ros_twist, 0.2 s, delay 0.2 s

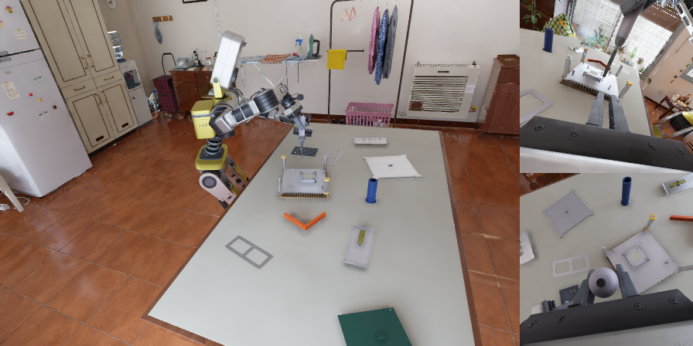R 451 -136 269, 49 -26 -83, -47 -88 0, 35. L 456 12 122, -17 -97 -15, -97 14 19, 11. Base. Camera 296 -1560 873, -6 85 -52, 100 1 -9

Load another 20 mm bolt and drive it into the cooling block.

right_twist: {linear: {x: -0.022, y: -0.164, z: -0.026}, angular: {x: -0.02, y: -0.02, z: -0.47}}
right_gripper: {position: 0.015}
left_twist: {linear: {x: -0.005, y: 0.030, z: -0.012}, angular: {x: 0.81, y: 1.05, z: 0.41}}
left_gripper: {position: 0.011}
cmd_vel: {linear: {x: 0.000, y: 0.000}, angular: {z: 0.00}}
